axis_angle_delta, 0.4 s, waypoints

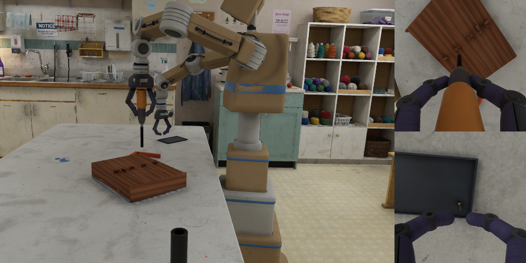R 474 -341 34, -6 4 -100, 60 80 0, 14, tips 0 -16 130, 0 15 131. L 418 285 273, 1 -2 -100, 99 17 0, 23, tips 0 19 145, 0 -21 145. Base. Camera 61 1543 506, 11 -97 -23, -99 -12 3

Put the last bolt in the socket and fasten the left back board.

right position: 0.1 0.0 -3.1; rotation: 0.01 -0.11 0.99 1.8; gripper: 1.4; thumb: 0.0 0.0 0.0; index: 0.0 0.0 0.0
left position: 0.0 0.0 0.1; gripper: 0.8; thumb: 0.0 -2.7 -1.4; index: 0.0 4.1 -2.3
base: 0.0 0.0 0.0
